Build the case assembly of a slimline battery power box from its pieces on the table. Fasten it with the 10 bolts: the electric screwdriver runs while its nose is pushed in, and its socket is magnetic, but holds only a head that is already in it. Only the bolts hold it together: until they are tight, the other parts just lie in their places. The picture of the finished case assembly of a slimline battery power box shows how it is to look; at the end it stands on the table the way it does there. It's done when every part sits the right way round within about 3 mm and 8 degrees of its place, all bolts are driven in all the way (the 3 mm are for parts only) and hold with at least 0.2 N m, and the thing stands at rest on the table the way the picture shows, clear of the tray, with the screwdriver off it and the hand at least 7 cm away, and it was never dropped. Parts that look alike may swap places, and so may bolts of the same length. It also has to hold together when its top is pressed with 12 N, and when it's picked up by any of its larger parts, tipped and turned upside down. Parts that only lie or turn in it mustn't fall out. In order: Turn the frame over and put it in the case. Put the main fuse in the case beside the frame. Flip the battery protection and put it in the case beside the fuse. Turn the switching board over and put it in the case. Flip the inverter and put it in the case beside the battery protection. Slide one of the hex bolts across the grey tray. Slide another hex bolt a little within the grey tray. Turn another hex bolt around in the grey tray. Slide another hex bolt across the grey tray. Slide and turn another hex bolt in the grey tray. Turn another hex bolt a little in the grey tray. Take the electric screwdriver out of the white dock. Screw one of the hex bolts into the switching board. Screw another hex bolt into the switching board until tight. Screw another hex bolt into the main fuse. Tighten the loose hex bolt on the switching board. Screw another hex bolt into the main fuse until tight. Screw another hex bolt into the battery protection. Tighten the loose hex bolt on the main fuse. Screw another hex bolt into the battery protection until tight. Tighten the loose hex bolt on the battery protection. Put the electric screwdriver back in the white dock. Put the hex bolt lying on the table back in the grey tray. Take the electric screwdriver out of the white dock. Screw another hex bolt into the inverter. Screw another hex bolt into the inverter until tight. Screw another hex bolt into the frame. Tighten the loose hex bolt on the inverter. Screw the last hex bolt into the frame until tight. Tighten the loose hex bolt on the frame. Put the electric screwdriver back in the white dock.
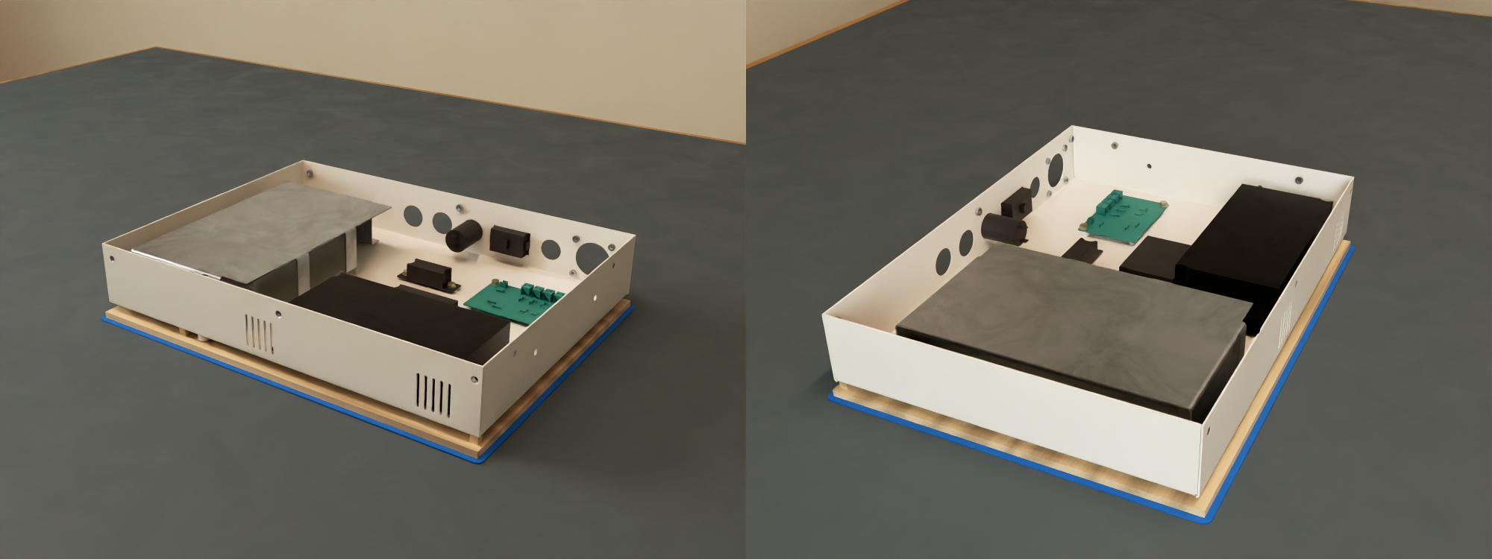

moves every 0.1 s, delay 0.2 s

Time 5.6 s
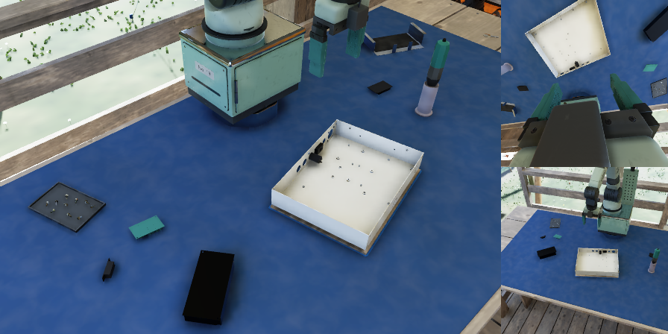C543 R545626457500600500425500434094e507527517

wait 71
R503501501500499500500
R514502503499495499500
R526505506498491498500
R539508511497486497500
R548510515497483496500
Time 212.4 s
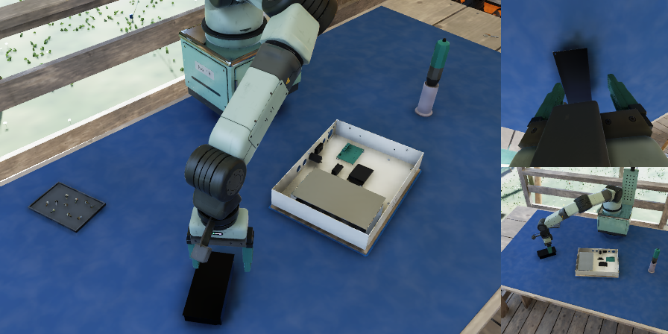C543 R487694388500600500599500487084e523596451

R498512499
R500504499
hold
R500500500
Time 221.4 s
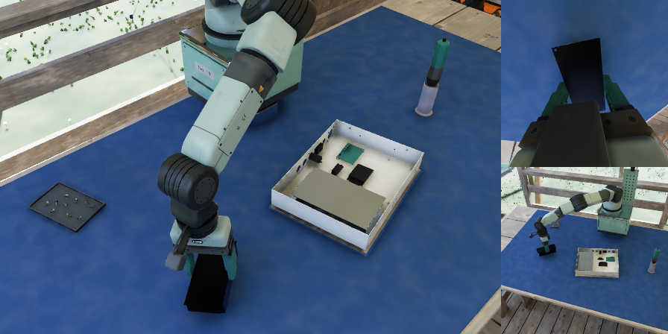C543 R487693387517599497597483484069e513592449

R524492505497500481500
R526496506497500481500
R528498507497500481500
R528499507497500481500
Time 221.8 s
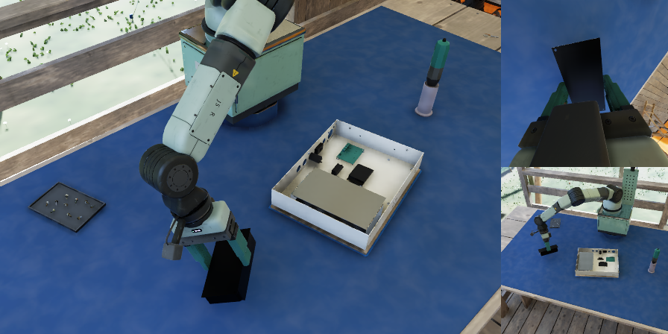C543 R496689389542590493589457485069e506588449

R528499508497500481500
R528500509497500480500
R527501510497500480500
R527502509497500481500
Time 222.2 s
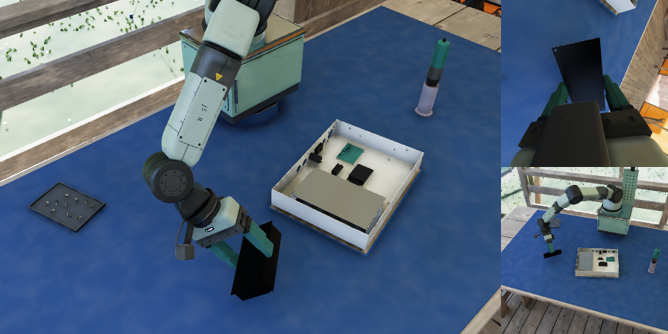C543 R508689392566575489574434488069e500589448

R525504509497500481500
R521507508498500482500e489524494
R513511506498500484500
R509514503498500487500
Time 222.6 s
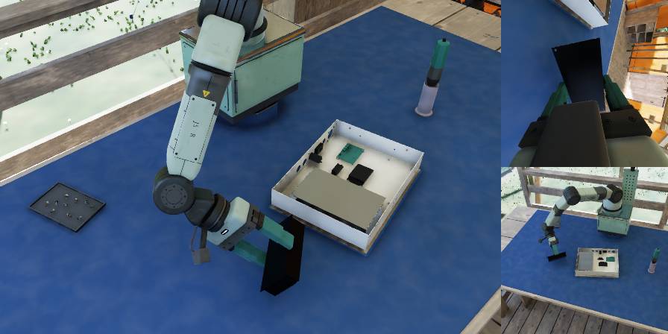C543 R520691396583554486553416491069e494596446

R503516501498500492500
R502515501499500495500
R500508501500500497500
hold
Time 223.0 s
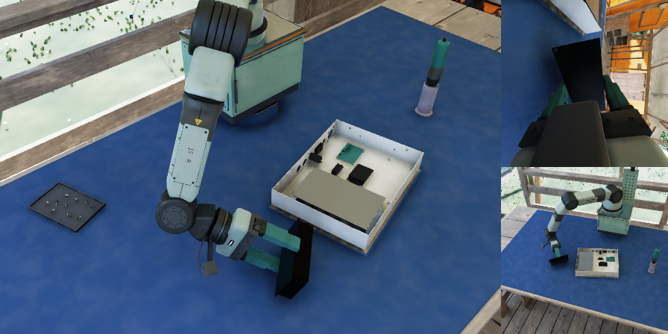C543 R523698397590540485540408494069e491607445

hold
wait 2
R500498500500500498500
hold
hold
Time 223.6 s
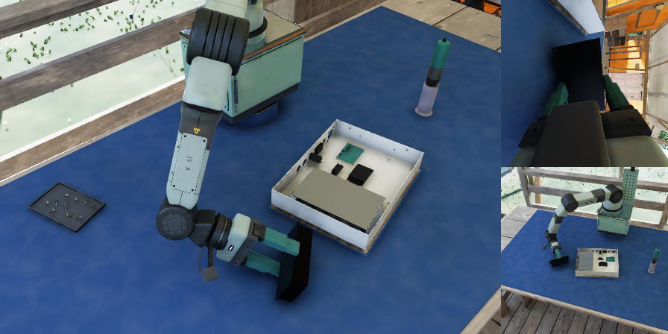C543 R523700397591539485539408493069e490608445

hold
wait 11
R500500500499500498500
R499501500
R499501500
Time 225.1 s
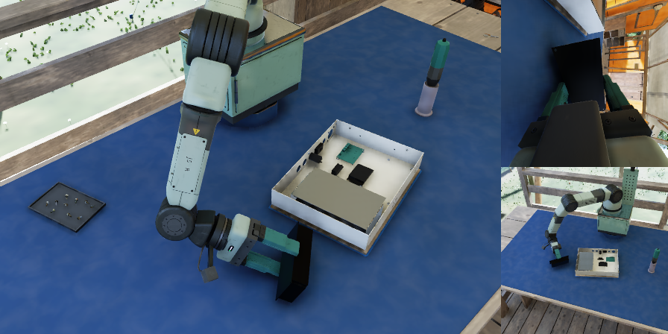C543 R523700397591538485537407494069e490608445

hold
R500500500
hold
hold
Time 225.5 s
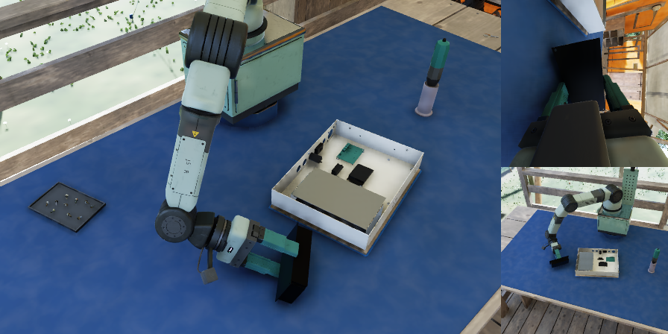C543 R523700397591537485537407494069e490609445

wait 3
R500501500500500501514
R500501500500500501504
hold
R498502501
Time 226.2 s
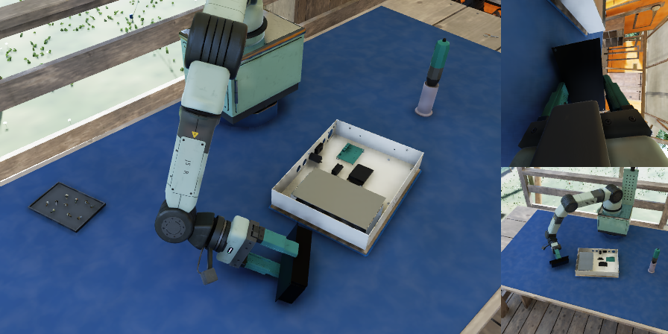C543 R523700397591538485537407494071e490609445

R497500501
R495500501
R493500501
R490498501
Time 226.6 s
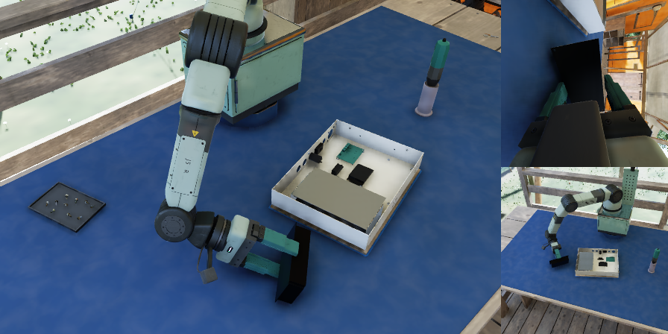C543 R522700397591538485537407494073e489609445

R488497502
R492498501
hold
R500500500
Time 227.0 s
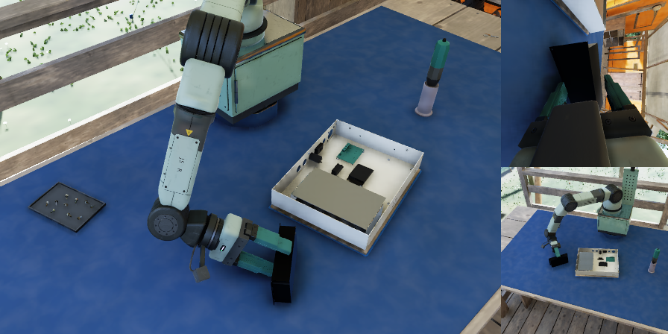C543 R518700398591538485538408494073e487609445

hold
hold
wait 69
R498495500500500501500
R494487501500500502500
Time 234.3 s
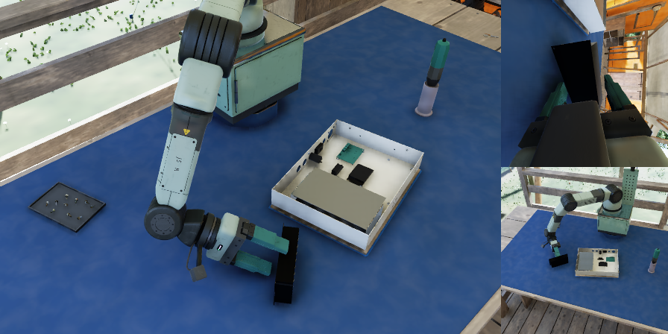C543 R518699398591538485537407494073e487609445

R494485501501500507500
R497489501502499514500
R500493500503499518500
R501495499503500519477
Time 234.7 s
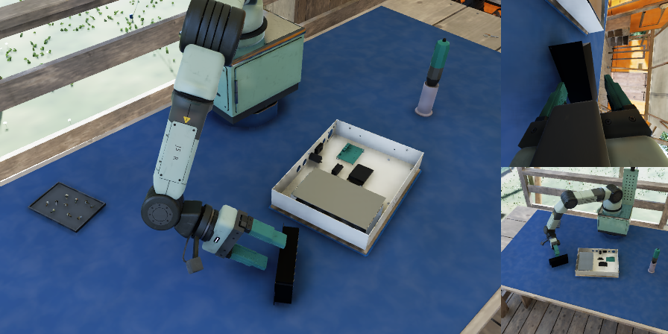C543 R516695398587548486547412493073e491599446

R503496499503500520500
R504496499503500520500
R504497500504500519500
R505498499503500520500
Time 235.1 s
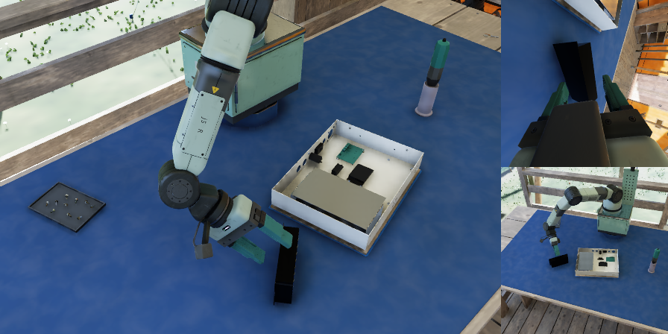C543 R517693398570570488570429489053e504588449

R505498499503500520500
R505497499503500520500
R504497499503500519500
R505497499503500520500
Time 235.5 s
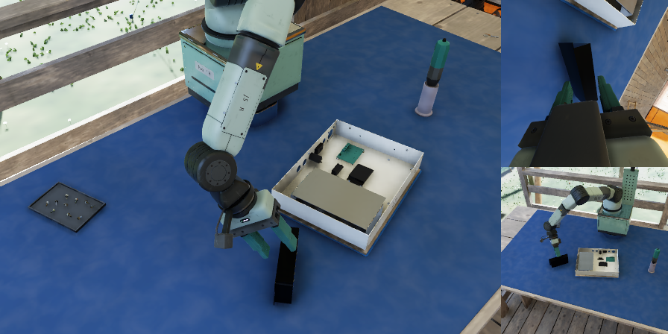C543 R519692398547588492587452486050e519583454

R504497499503500520500
R505497499503500519500
R505497499503500518500
R504497499503500516500
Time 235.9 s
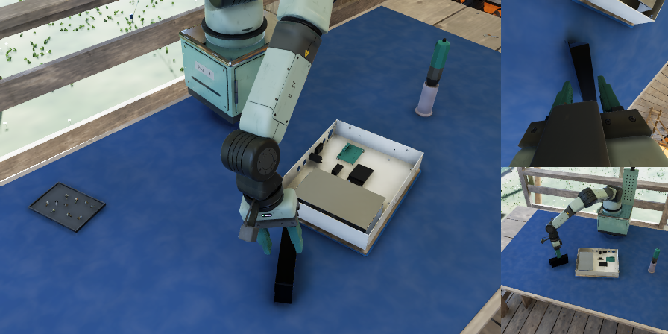C543 R521690397520598496597479484050e534584460

R502501500502500513500
R501506500501500509500
R501507500
hold
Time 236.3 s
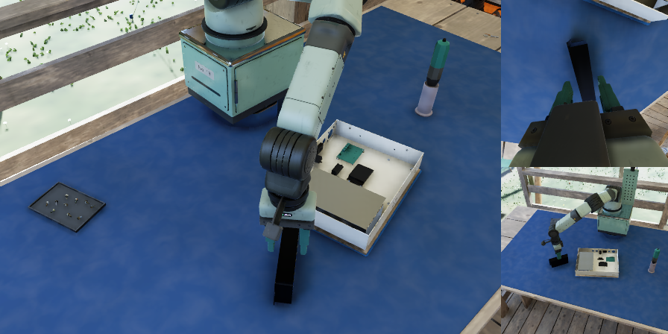C543 R522691397501600499599498484050e544589463

hold
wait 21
R500501500
R500505500
R500509500501500501500
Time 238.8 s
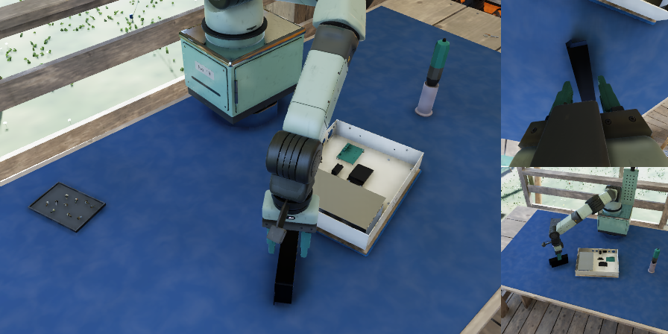C543 R522691397501600499599499484050e544590463

R500510500
R500509500500500500500
R500508500
R500506500
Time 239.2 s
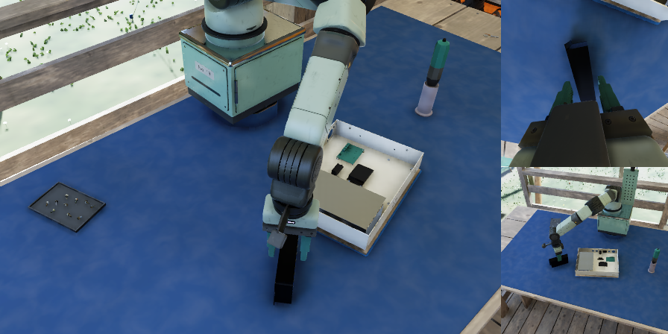C543 R522695397500600500599500484050e544592462

hold
R500501500
R500500500500500500460
R500500501500500500460
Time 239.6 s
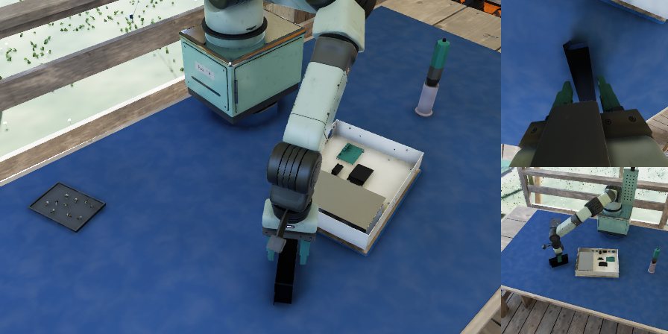C543 R522697397500600500599500484050e544593462

R500500501500500500460
hold
R500500500500500500466
R500500500
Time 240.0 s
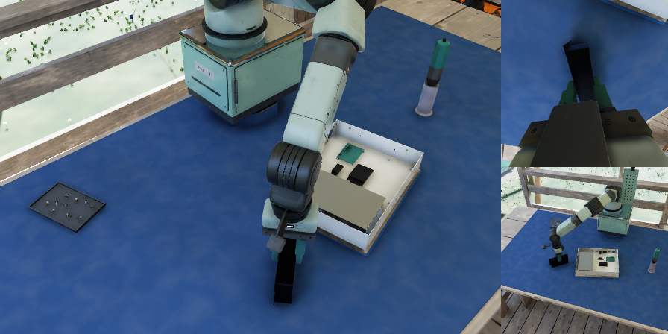C543 R522697397500600500599500484033e544593462

hold
R500497500
R500493500
R500487499
R500483499
R500485499
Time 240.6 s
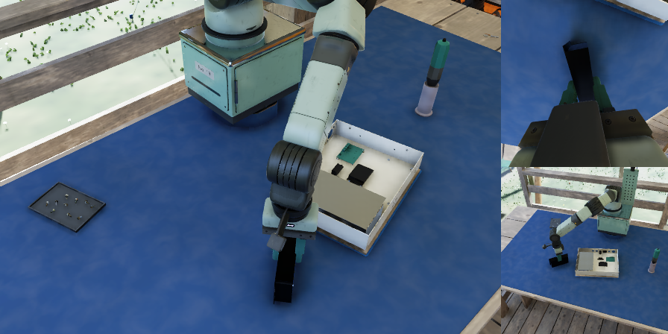C543 R522695397500600500599500484033e544592462

R500491499
hold
hold
hold
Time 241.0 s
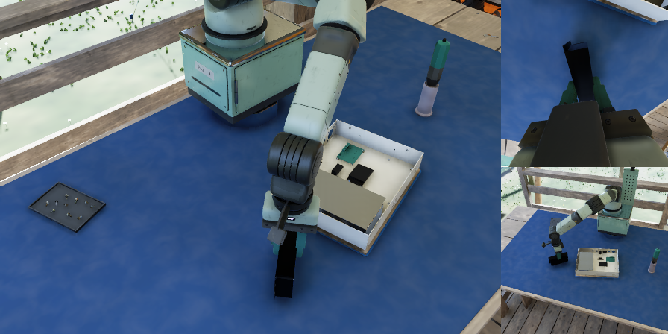C543 R522692397500600500599500484033e544590463

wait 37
R500497500499500497500
R499496500499500493500
R497496500498500489500
R497496501498500485500
R496497501497500483500
R495498501497500481500
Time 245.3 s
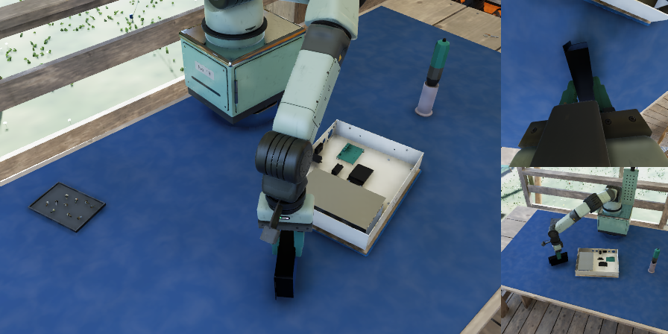C543 R521692397512599498598488484033e537585460

R496501502497500481500
R497501501497500482500
R497502501497500482500
R497501501497500481500
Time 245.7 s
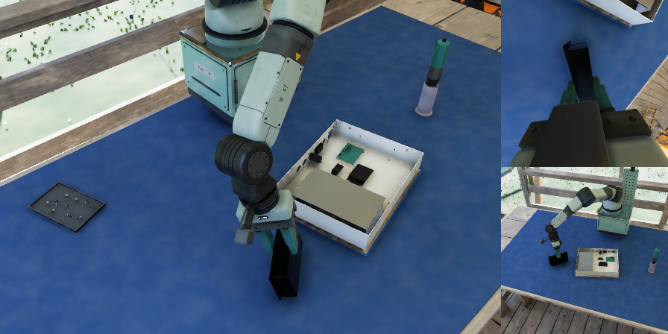C543 R520692398538592493591461486033e522583455

R496502501498500481500
R496503501497500481500
R496503500497500481500
R497504501497500480500
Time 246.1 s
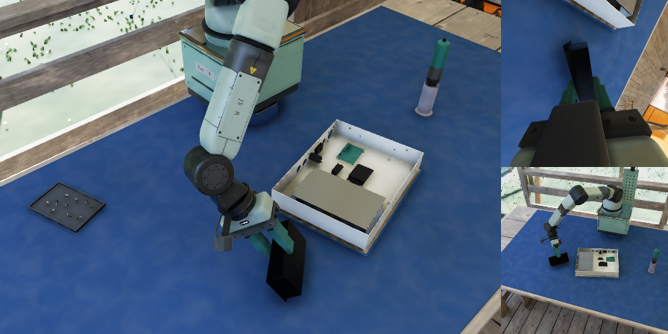C543 R518694398561579490578438488033e507587450

R497504500497500480500
R498504500497501481500
R498504500497501483500
R498504501497500485500
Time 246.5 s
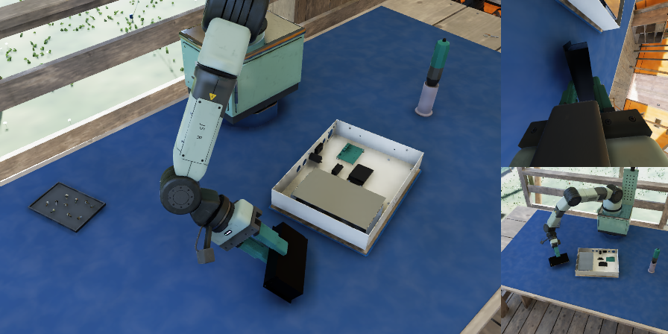C543 R517696398580559487558419491033e494597446

R499505501498500489500
R500507500499500493500
R501506500500500496500
R500502500500500497500
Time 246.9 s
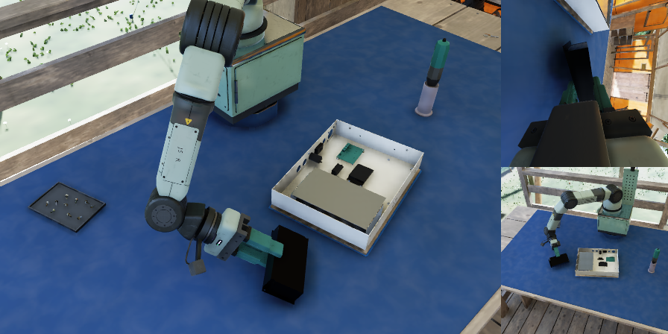C543 R517699398589543485542410493033e487606445

hold
hold
hold
hold
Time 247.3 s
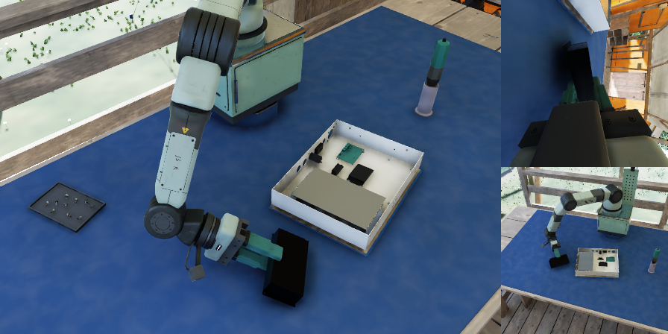C543 R517701398590541485541409493033e486608445

hold
R500498500499500498500
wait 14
R500500500
R500501500500499499500
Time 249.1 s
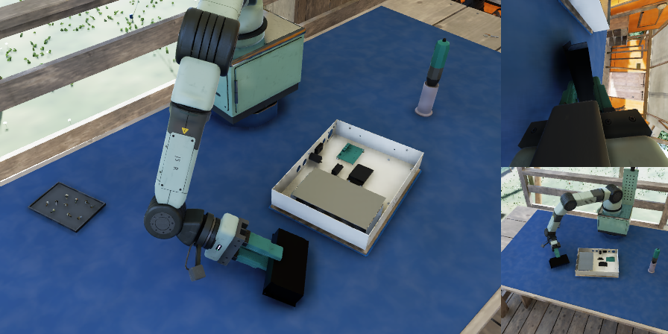C543 R517701398590541484540409494033e486608445

R500501500
R500500500
R500500500
hold
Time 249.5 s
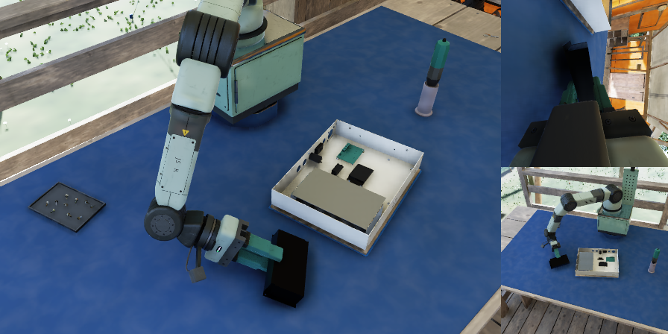C543 R517702398590541485540409494033e486609445

hold
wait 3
R501501500499500501522
hold
hold
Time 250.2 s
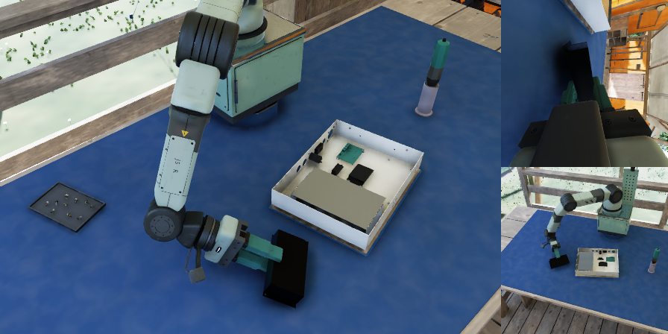C543 R517702398590540485540409494033e486609445

hold
hold
hold
R499499500
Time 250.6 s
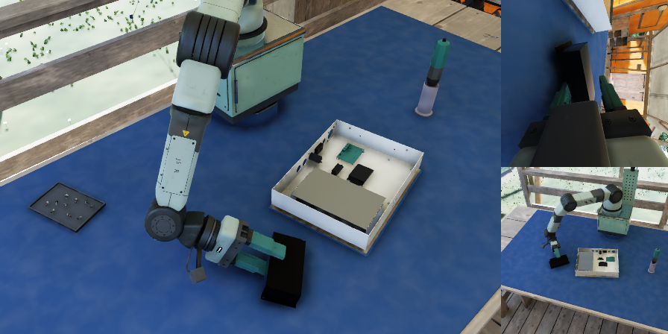C543 R517702398590541485541409494055e486609445

R497499501
R495500501
R493500501
R492499501
R491498501
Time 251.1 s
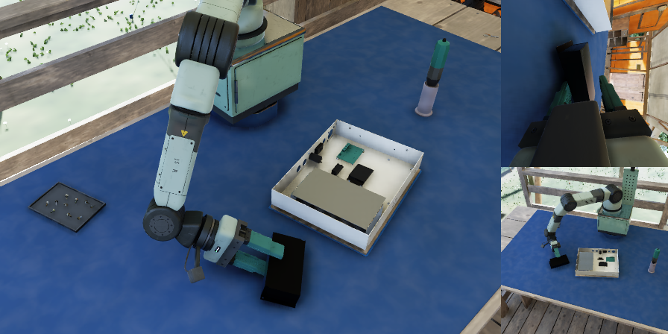C543 R516702398590541485540409494055e485609445

R491498500
R489496501
R490496502
R494498501
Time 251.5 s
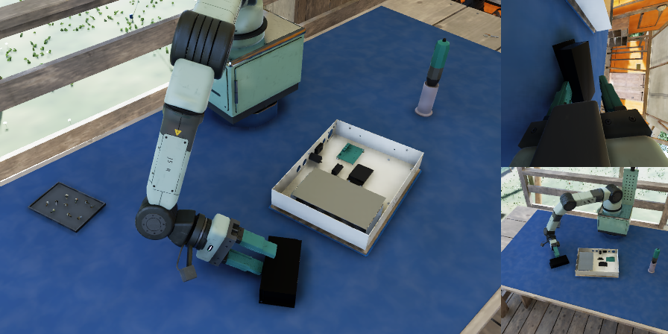C543 R512701399590541485540409495055e483609445

hold
hold
hold
hold
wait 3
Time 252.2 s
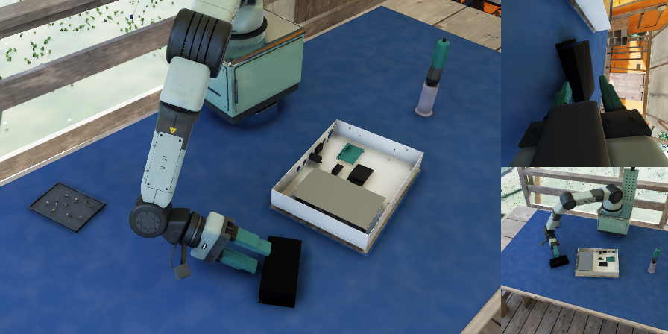C543 R510701399590541485540409495055e482609445

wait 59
R498497500
R495490501501500501500
R493485501501500505529
R495487501502500511500
R499492500503500516500
R504496499503500518500
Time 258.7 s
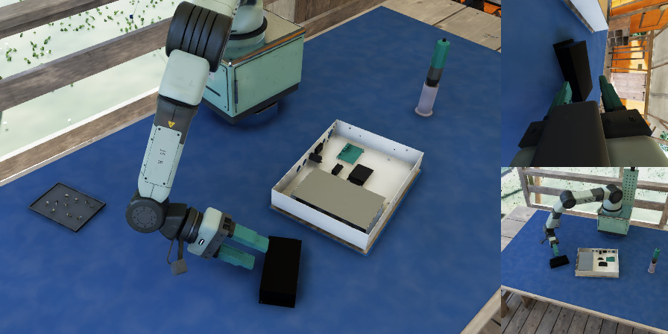C543 R508696399588545485545411494055e485601446

R506498498503500519500
R507501498503500519500
R508502499503500520500
R508503499503500520500
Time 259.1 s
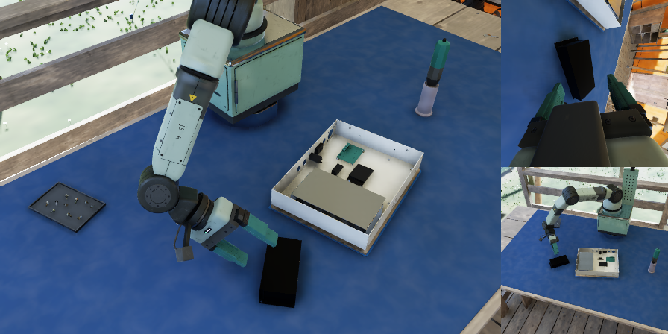C543 R509695399573567488566426490084e498591448

R509503498503500519500
R509503498503500519500
R509502498503500519500
R509502498503500520500
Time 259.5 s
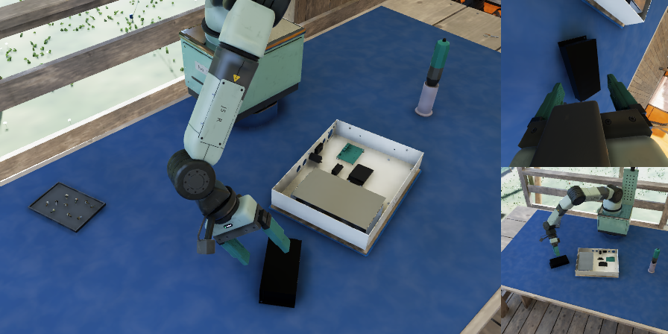C543 R513696398552585491584448487084e514586451

R508502499504501519500
R508502500504501519500
R507502500503500518500
R507502499502500516500
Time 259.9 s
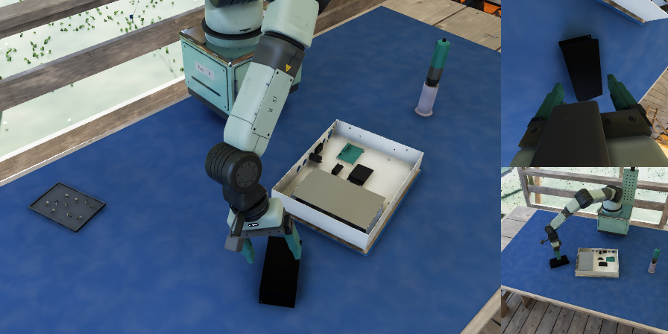C543 R516697398526597496595474484084e531587456

R506503499502500514500
R504506500502500510500
R503508500501500505500
R501506500500500502500
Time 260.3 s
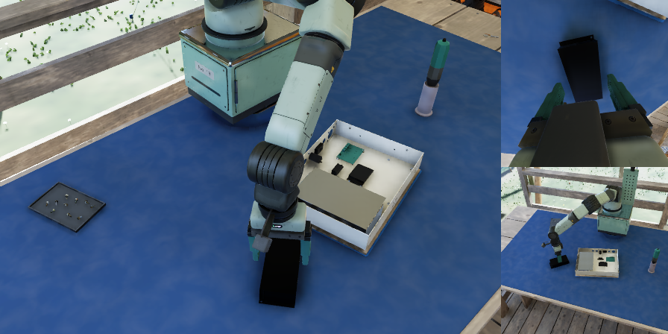C543 R519698397503600499599497483084e542593460

hold
hold
hold
hold
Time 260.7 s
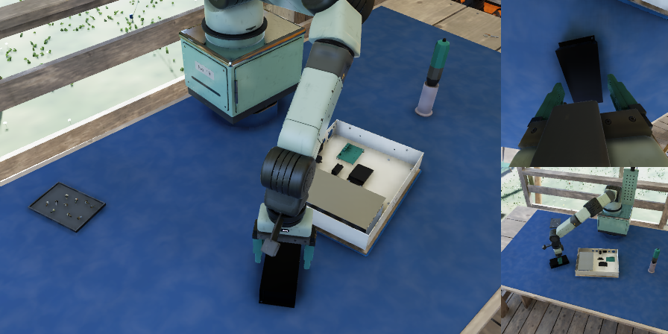C543 R520700397500600500599500483084e543595461

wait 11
R500503500
R499507501
R499510501
R500511500
R500509499
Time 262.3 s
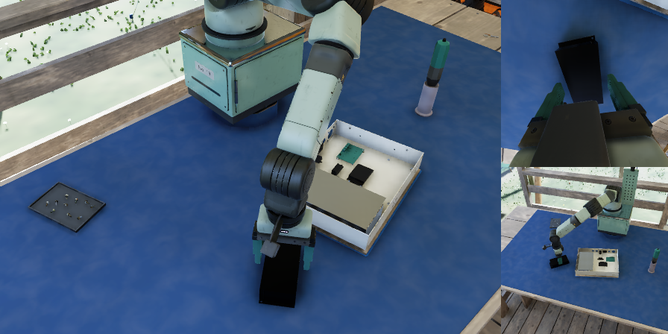C543 R519702398500600500599500483084e543596460

R500507500
R500505500
hold
hold
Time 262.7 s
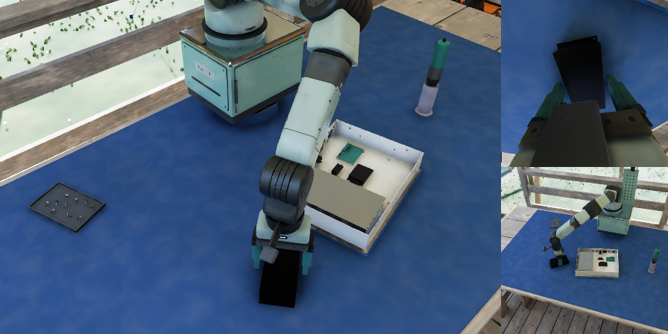C543 R519705398500600500599500483084e542598459

R501500500501500500460
R500500500501500500460
R500500500500500500460
R501500500499500500490
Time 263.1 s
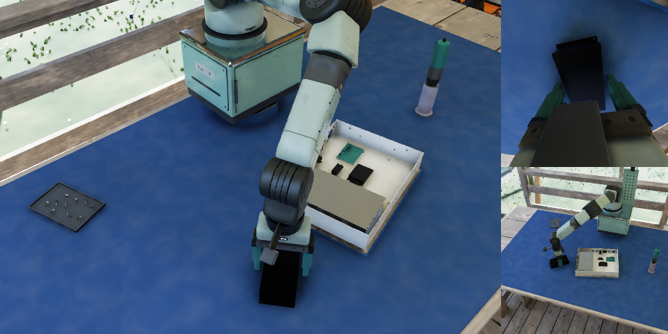C543 R520706397500600500599500483074e542599459

R501500500499500500490
R501498500500500500490
R500495500
R500489500
R500483499
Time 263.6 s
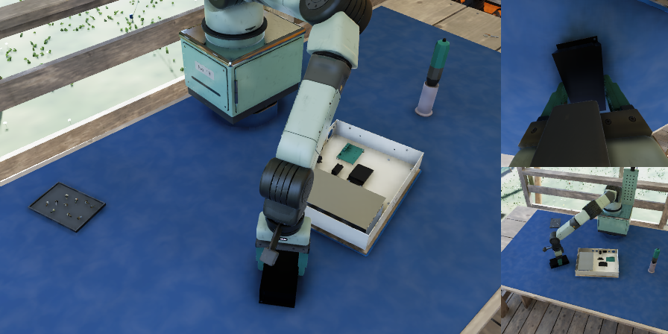C543 R519706398500600500599500483069e542599459

R500483499
hold
R499495500
hold
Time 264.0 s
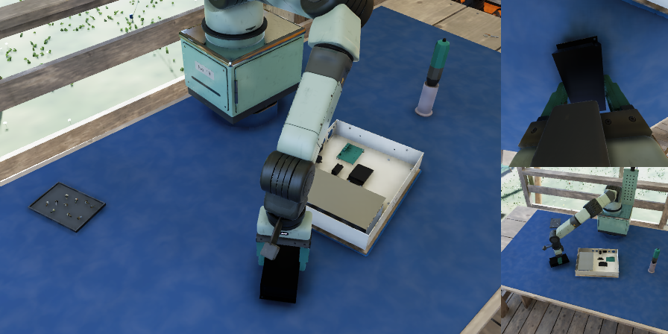C543 R520701398500600500599500483069e543595460

hold
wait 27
R501496500
R504486501500501500500
R509474504499503500500
